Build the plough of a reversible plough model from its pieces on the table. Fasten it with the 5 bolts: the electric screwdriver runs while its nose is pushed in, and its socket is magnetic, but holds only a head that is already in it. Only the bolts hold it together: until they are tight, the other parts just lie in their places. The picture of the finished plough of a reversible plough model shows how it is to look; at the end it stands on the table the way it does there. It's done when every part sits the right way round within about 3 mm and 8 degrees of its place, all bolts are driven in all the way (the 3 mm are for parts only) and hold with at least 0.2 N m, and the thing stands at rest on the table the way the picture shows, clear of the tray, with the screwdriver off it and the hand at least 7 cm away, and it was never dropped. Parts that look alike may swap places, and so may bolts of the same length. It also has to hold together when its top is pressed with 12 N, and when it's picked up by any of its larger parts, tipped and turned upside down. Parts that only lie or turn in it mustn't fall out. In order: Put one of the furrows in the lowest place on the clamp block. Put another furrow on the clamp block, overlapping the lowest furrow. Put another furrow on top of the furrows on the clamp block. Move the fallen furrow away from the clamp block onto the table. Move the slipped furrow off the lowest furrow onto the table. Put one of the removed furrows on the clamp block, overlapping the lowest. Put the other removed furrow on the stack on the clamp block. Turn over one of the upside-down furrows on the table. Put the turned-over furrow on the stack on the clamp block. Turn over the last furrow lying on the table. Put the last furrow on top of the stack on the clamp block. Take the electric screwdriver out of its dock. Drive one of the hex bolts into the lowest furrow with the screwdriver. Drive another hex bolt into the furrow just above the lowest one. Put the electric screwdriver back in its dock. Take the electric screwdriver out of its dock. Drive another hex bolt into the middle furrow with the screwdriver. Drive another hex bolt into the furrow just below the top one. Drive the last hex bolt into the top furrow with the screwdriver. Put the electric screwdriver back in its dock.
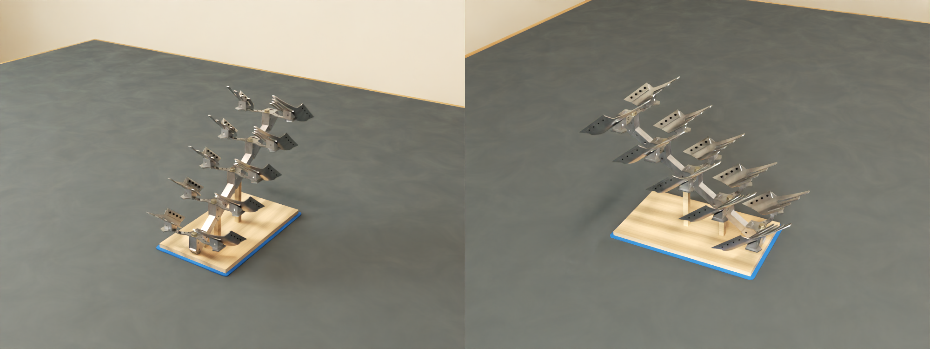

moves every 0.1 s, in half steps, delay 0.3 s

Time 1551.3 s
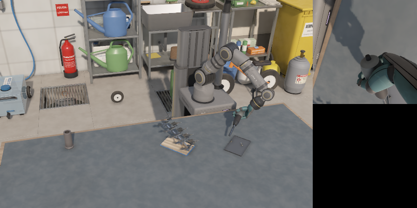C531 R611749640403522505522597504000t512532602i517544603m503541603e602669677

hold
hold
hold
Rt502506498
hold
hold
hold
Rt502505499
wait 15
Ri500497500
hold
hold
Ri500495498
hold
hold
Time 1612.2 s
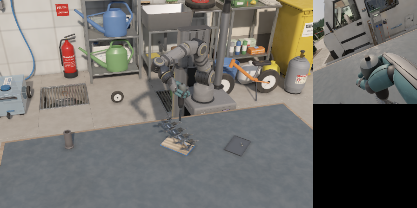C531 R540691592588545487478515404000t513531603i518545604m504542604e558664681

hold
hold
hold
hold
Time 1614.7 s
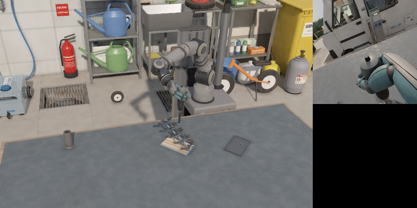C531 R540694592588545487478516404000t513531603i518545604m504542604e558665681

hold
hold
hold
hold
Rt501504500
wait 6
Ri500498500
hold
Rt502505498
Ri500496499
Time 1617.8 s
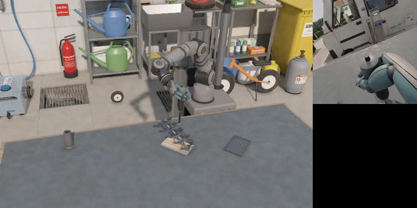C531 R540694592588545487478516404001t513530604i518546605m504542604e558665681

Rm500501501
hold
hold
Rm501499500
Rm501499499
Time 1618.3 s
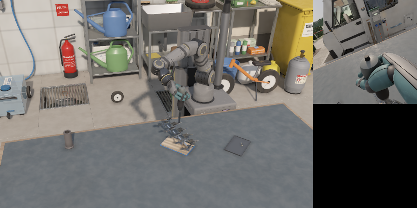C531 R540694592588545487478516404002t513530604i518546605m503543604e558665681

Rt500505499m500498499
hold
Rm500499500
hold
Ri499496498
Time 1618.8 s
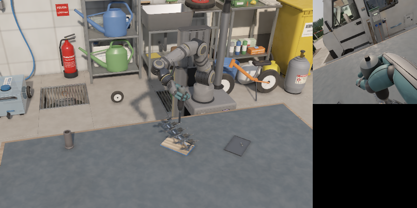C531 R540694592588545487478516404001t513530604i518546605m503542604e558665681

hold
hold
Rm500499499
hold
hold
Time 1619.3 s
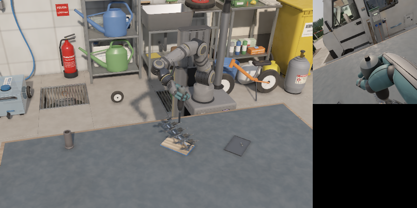C531 R540694592588545487478516404001t512530604i517545604m504542605e558665681

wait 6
Rt502505499
hold
Rt502505498
hold
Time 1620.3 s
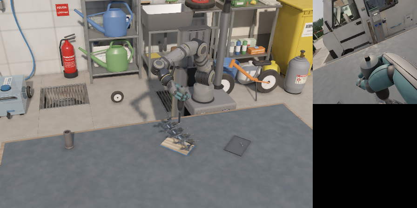C531 R540694592588545487478516404000t512531604i517545603m504542604e558665681

Ri500497500
Rt500504499
Ri500497499
hold
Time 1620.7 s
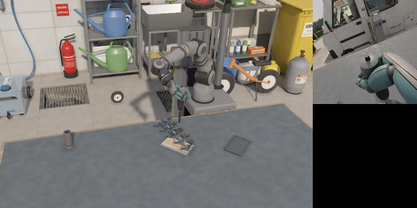C531 R540694592588545487478516404000t513532603i517545603m504542604e558665681

Rt501504499m500501500
hold
hold
Rt500504499m500499500
hold
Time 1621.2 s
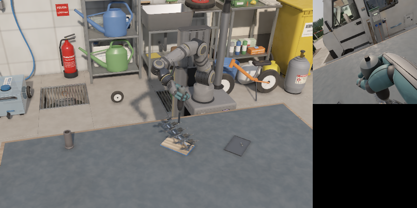C531 R540694592588545487478516404000t513531603i517545604m504542604e558665681

hold
Rt502504499
hold
hold
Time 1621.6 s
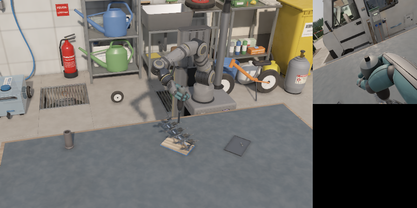C531 R540694592588545487478516404000t512531603i517545604m504542604e558665681

hold
Rt501504499
Rm500499499
hold
hold
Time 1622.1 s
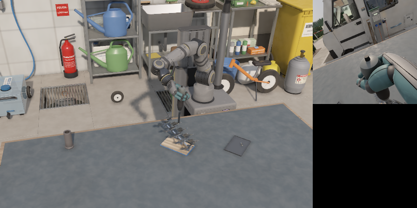C531 R540694592588545487478516404000t513531603i517545604m504542604e558665681

hold
hold
hold
hold
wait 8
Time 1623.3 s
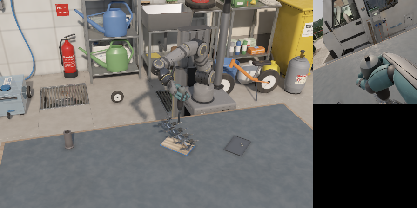C531 R540694592588545487478516404000t513531603i517545604m504542603e558665681

hold
hold
hold
hold
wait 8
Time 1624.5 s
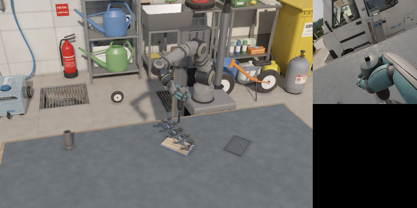C531 R540694592588545487478516404000t513531603i517545604m504542603e558665681

Rt500504499
hold
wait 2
Rt501504499
hold
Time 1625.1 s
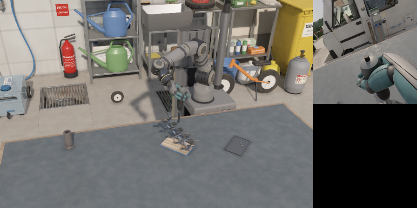C531 R540694592588545487478516404000t512532603i517545604m504542603e558665681

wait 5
Rt502504499
hold
hold
hold
hold
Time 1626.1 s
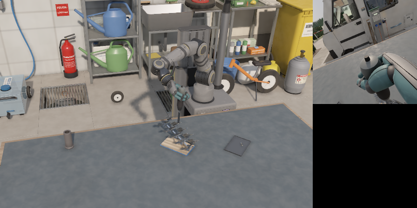C531 R540694592588545487478516404000t512532603i517545604m504542603e558665681

hold
hold
hold
hold
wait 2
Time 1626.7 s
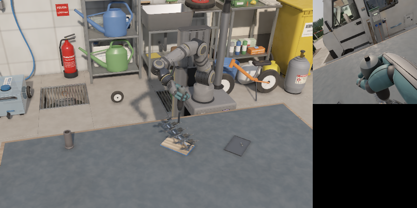C531 R540694592588545487478516404000t513532603i517545604m504542603e558665681

hold
hold
hold
Rt500504499
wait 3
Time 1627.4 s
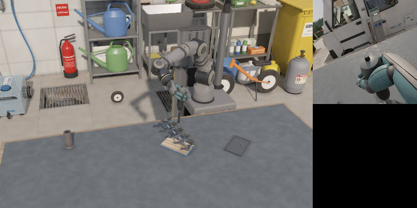C531 R540694592588545487478516404000t513532603i517545604m504542603e558665681

hold
Rt501503499
hold
hold
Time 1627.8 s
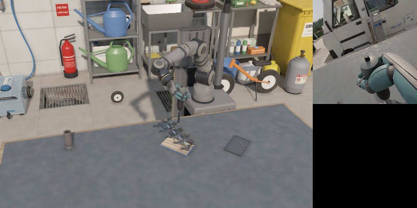C531 R540694592588545487478516404000t512532603i517545604m504542603e558665681

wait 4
Rt502503500
hold
hold
Rt501504499
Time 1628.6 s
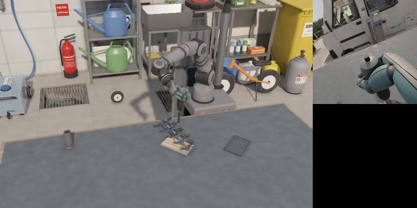C531 R540694592588545487478516404000t512532603i517545604m504542603e558665681

Ri500498500
hold
hold
hold
hold
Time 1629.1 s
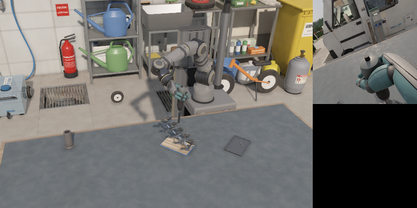C531 R540694592588545487478516404000t513531603i518546604m504542603e558665681

hold
hold
hold
hold
hold
Rm500500501
hold
hold
Rm500499499
Ri500496499
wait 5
Rt500504499
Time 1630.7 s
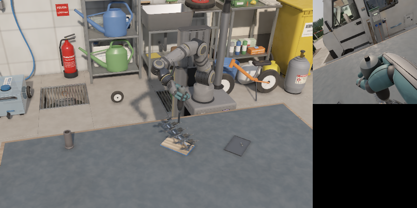C531 R540694592588545487478516404000t513531603i518546605m503541604e558665681

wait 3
Rt501504499
hold
hold
R500500500
R500508500498500499500
R498518501495500497500m500501500
R498532499495500497500
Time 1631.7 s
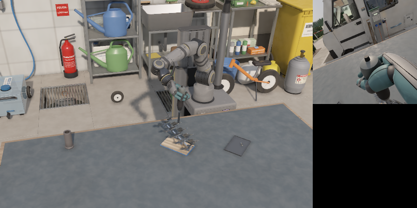C531 R540694592588545487478516404000t512531603i518546605m503542604e558665681

R496544499495500497500
R498550501i499495498m500499500
R501550502
R502544499
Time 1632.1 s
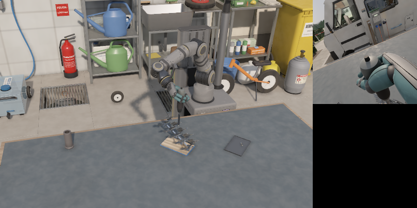C531 R540697592589544486478514404000t512531603i518546605m503542604e558665681

R502536499
R500526500i500497499
R500516500
R500508500
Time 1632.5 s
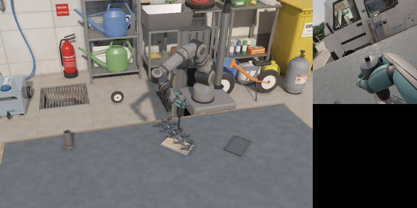C531 R540705592589543486478513403000t512531603i517545604m503542604e557666680

hold
R500500500
hold
hold
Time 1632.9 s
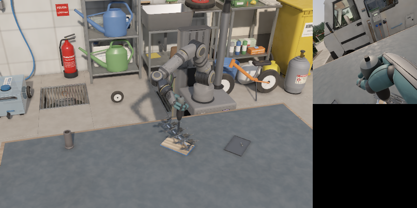C531 R540708592589543486478513403000t512531603i517545604m503542604e556666679

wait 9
Rt502504499
hold
hold
hold
Rm500499499
hold
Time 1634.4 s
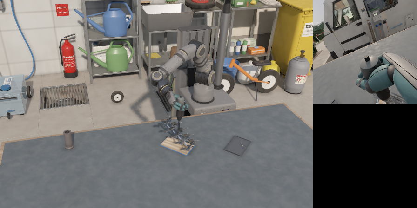C531 R540708592589543486478513403000t513531603i517545604m503542604e556666679

Rt500504499
hold
hold
hold
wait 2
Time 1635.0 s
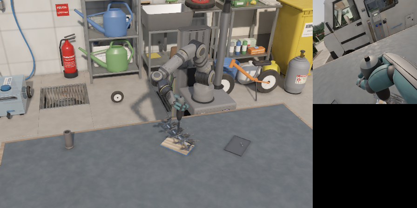C531 R540708592589543486478513403000t513531603i517545604m503541603e556666679

hold
hold
hold
hold
hold
Rt501504499
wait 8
Rt502504499
hold
hold
hold
hold
hold
hold
Rt500504499
hold
hold
hold
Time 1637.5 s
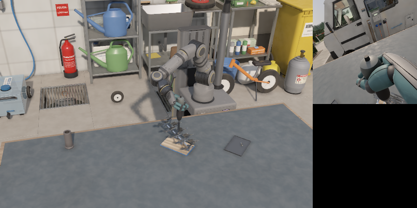C531 R540708592589543486478513403000t513531603i517545604m503541603e556666679

hold
hold
hold
Rt501503499
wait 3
R502500499
hold
R502502499
R502502499
R500504500
R500504500
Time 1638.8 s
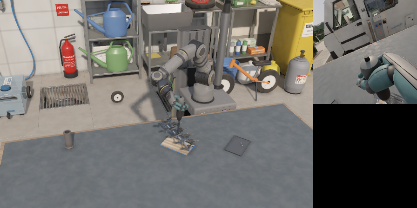C531 R540708592589543486478513403000t513531603i517545604m503541603e556666679

R500506500
hold
R500504500
R500498500m500500501
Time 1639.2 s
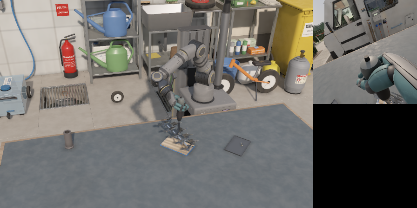C531 R540709592589543486478513403000t513531603i517545604m503541603e556666679

Rt500504499
hold
hold
Rm500499499
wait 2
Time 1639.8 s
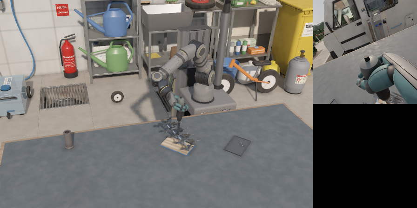C531 R540709592589543486478513403000t512531603i517545604m503541603e556666679

Rt501503500
hold
hold
Rt501504499
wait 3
R499496498
R499494498
R500494500
R502494501
R503498503i500498499
hold
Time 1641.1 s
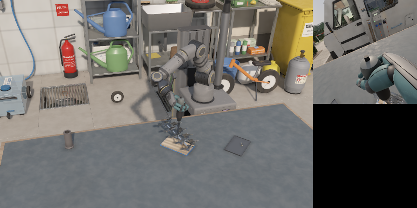C531 R540709592589543486478513403000t513531603i517545604m503541603e556666679

R501502502
R500502500i500498500
R500504500
R502506499
